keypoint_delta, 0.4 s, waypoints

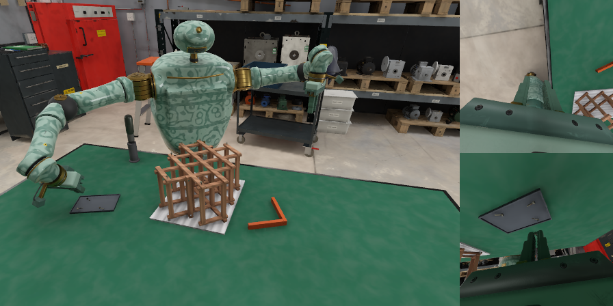R -518 556 761, 7 80 59, -100 2 9, 6. L 353 354 1079, 0 100 0, -56 0 -83, 26. Base. Camera 628, 1 47 88, 100 -2 0

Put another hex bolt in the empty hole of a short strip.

R603394530527497494542511481 L500500500
